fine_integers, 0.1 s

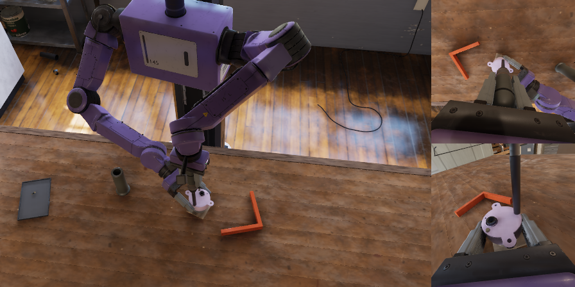R 470 222 802, 35 87 -34, 93 -37 0, 68. L 503 219 973, -1 0 -100, -2 -100 0, 31. Base. Camera 1067 488 1923, -58 -20 -79, -33 95 0
47010,22151,80185,-17807,-12106,-12438,6775,50343,21945,97336,-31385,305,150,3080,0,0,0

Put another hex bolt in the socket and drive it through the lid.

47085,22285,80171,-17799,-12128,-12423,6083,50419,22022,96804,-31411,312,82,0,2,-1,-2
